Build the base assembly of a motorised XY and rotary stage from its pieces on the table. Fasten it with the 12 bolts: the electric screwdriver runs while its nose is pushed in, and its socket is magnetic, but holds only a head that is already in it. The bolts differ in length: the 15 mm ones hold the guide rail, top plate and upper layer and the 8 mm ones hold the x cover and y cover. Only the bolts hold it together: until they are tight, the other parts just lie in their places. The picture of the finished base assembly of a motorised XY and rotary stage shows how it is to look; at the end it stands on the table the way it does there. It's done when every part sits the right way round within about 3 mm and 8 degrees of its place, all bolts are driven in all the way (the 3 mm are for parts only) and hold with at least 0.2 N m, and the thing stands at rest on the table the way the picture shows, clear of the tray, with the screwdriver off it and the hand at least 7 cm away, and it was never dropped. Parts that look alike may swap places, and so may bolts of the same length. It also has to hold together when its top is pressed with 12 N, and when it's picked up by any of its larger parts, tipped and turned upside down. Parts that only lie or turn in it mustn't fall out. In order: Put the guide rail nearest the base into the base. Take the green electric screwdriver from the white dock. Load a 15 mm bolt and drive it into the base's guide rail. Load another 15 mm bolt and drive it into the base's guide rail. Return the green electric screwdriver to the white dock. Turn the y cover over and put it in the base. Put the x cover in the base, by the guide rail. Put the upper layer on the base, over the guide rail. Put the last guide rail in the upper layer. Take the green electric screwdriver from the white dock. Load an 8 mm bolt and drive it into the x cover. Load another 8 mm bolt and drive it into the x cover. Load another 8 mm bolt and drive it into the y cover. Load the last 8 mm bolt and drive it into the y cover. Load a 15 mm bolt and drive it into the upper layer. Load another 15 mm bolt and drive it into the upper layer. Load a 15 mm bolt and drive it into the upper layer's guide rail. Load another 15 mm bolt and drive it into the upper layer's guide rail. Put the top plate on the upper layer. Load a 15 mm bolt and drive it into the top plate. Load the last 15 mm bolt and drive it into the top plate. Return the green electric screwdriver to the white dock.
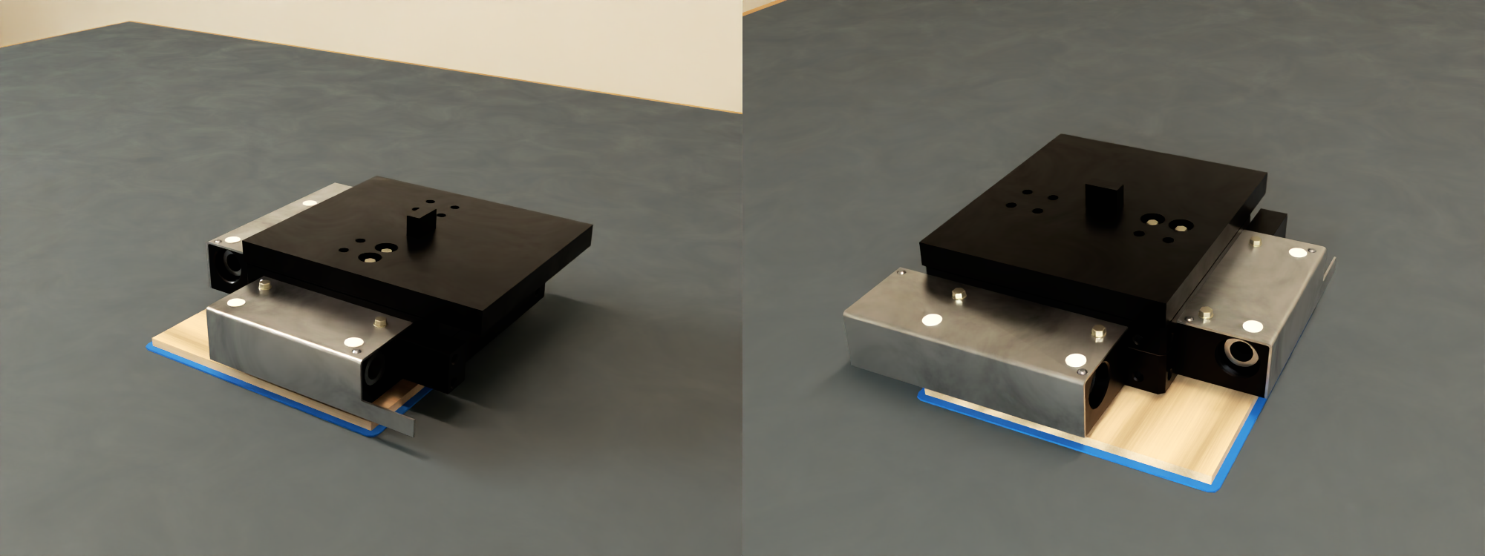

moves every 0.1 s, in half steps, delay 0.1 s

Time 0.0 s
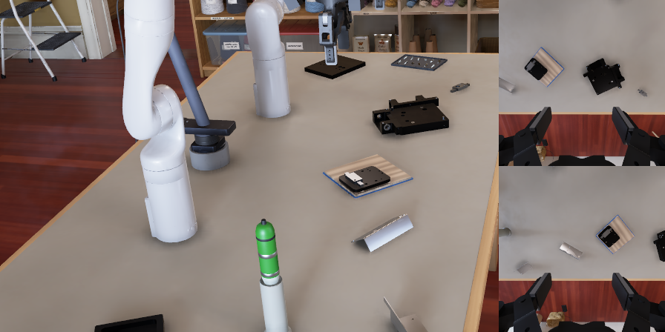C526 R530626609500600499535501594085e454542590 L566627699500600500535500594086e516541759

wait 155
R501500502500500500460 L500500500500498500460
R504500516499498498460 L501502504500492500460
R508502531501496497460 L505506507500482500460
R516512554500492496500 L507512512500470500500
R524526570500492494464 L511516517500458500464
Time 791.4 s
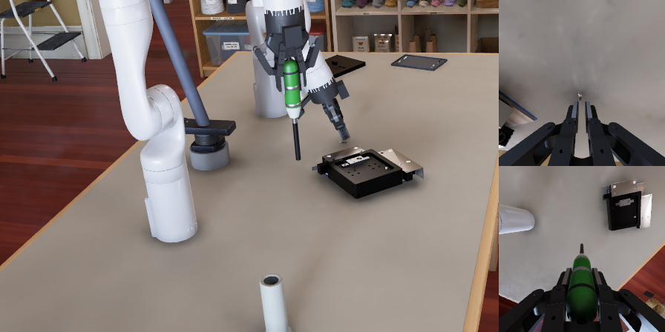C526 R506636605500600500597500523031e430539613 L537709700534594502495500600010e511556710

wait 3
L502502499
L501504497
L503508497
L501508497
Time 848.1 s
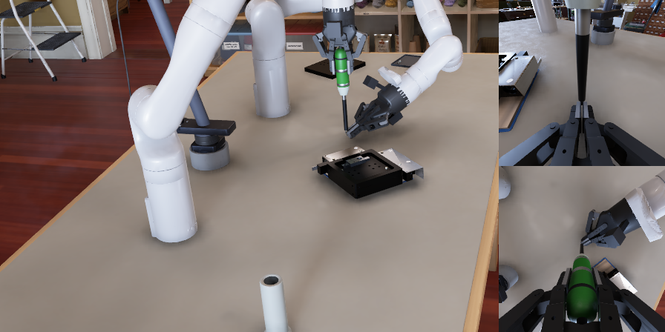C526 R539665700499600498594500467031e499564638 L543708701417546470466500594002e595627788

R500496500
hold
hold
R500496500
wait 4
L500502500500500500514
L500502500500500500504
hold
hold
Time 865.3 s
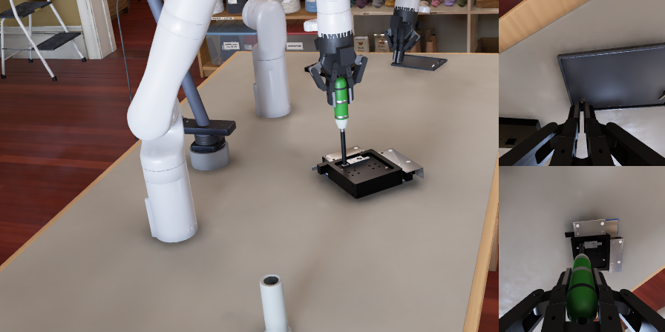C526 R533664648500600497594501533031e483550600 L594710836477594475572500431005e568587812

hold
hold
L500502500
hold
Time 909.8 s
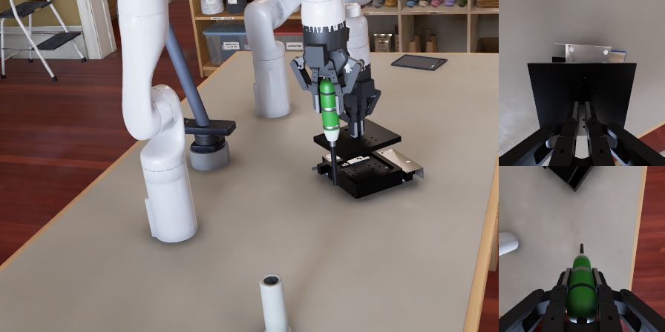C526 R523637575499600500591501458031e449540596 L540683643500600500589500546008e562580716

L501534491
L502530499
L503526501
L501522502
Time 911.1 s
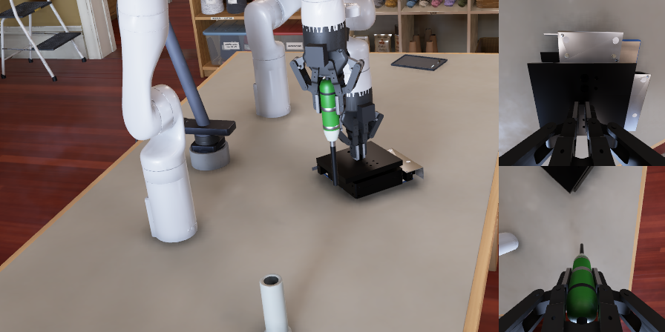C526 R523637575499600500591501458031e449540596 L540694641500600499591500542008e565587711

hold
hold
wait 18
L500498500
L501500497
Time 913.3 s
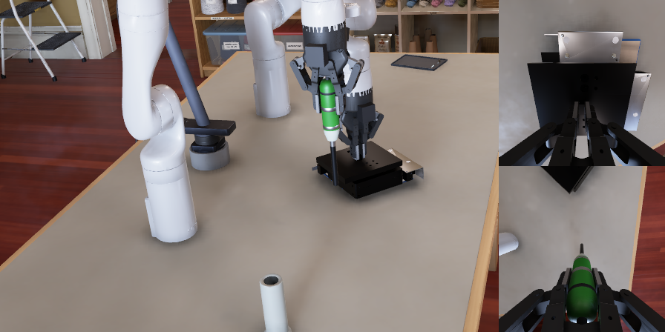C526 R522637575499600500591501458031e449540596 L540694641499600500591501541008e565587711

L501504497
L499502498500502500500
L498500501
hold
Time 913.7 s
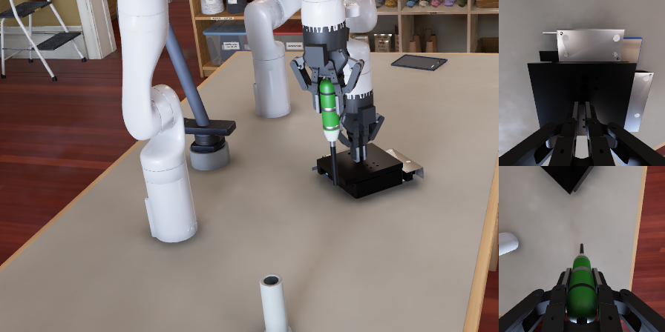C526 R522637575499600500591501458031e449540596 L540696641500600500591501541008e565588711

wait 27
L500498500
L500500500
L500502500
L500504500
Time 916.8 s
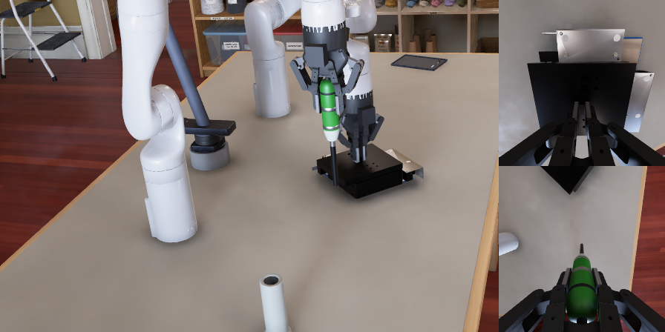C526 R522637575499600500591501458031e449540596 L540696641500600500591501541008e565588711

L500504500
L500506500
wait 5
Le488490496
Le488490496
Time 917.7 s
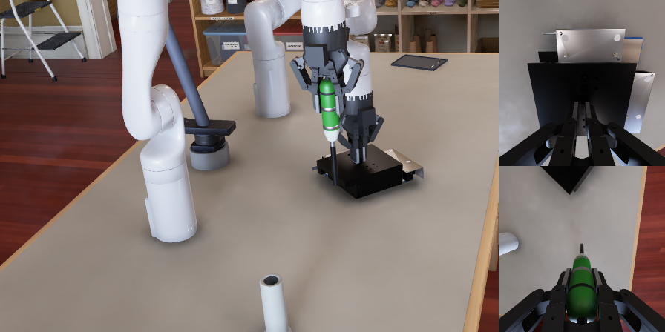C526 R522637575499600500591501458031e449540596 L540696641499600500591500541008e565588710

hold
hold
hold
hold
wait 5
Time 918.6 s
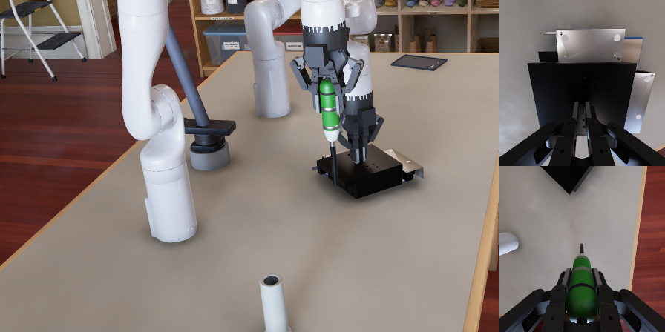C526 R522637575499600500591501458031e449540596 L540696641500600500591500541008e564587710

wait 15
L500510500500500500514
L500510500500500500509
hold
hold
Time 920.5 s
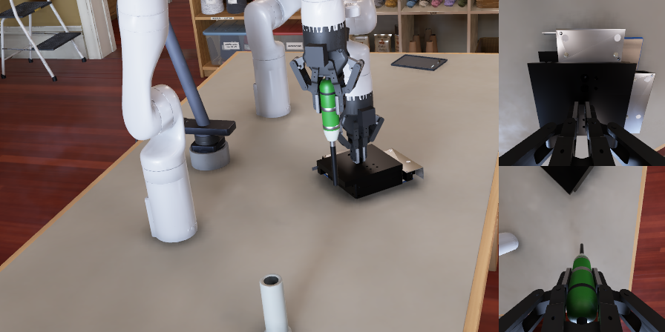C526 R522637575499600500591501458031e449540596 L540697641499600500591500541022e564587710

hold
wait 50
L501502502
L501496502
L501484502
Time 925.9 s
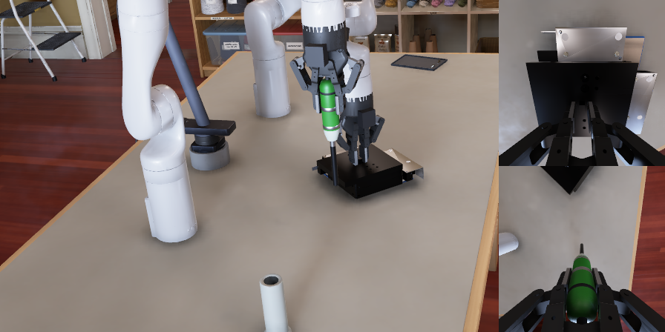C526 R522637575499600500591501458031e449540596 L540697641500600500591500541017e564587710

L502470499
L503456503500496500500
L504450511500490500491
L510448522498478501500
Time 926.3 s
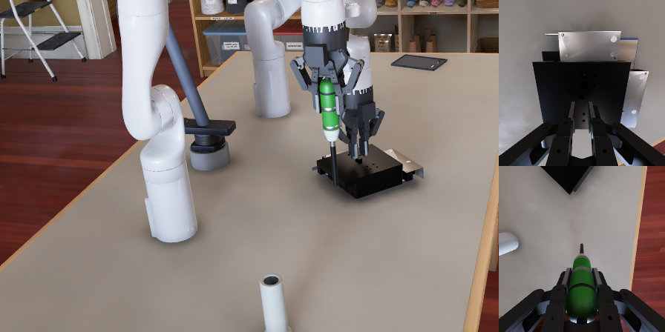C526 R522637575499600500591501458031e449540596 L541692641499600500591500541017e563585712

L515454535498468501500
L520466548499456503500
L522478558497450503500
L529492566498446505500
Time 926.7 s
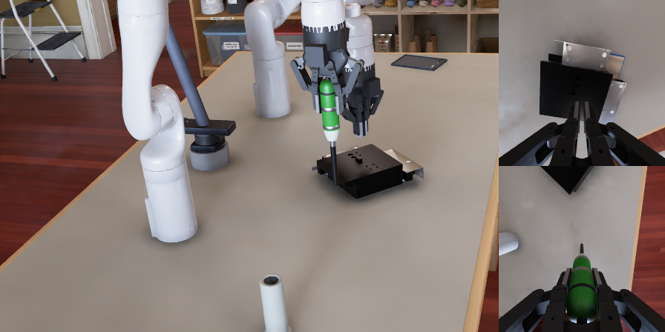C526 R522637575499600500591501458031e449540596 L544682649499600498577502564005e561574725

L532498567498444505500
L535502568500444504500
L533502569498446505500
L531506571498446505500
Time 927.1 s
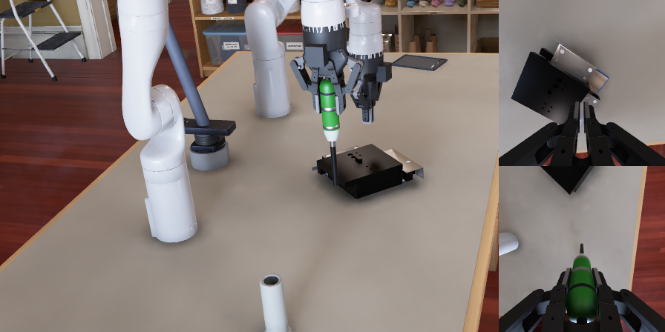C526 R522637575499600500591501458031e449540596 L550681663498600496546505589005e560566738

L531506571498444505500
L529506570500444506500
L532508573500444506500
L530508572498446507500
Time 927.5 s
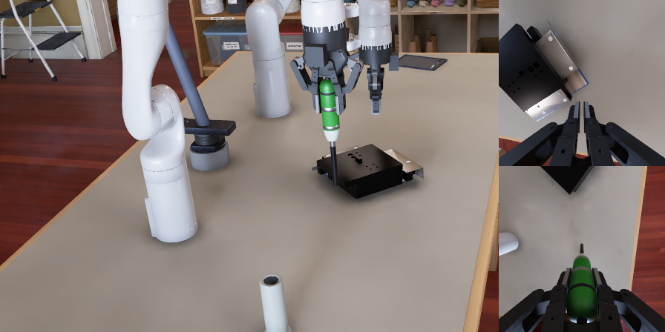C526 R522637575499600500591501458031e449540596 L556682676496600494512506599005e557562748

L531508571500446506500
L531506570500446506500
L531504570500446506500
L533504569498444507500
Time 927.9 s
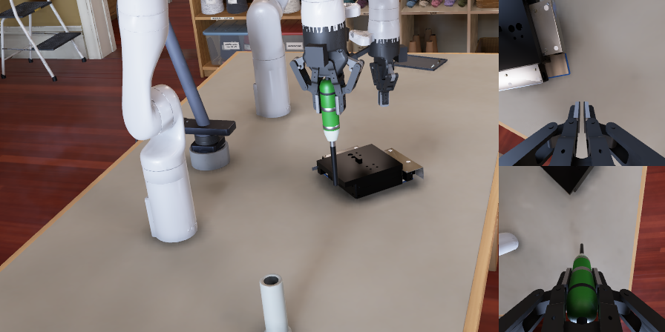C526 R522637575499600500591501458031e449540596 L563684691494600492472506596005e553557759

L533506569501444508500
L533508569501446508500
L530508568501446508500
L531506570501446508500
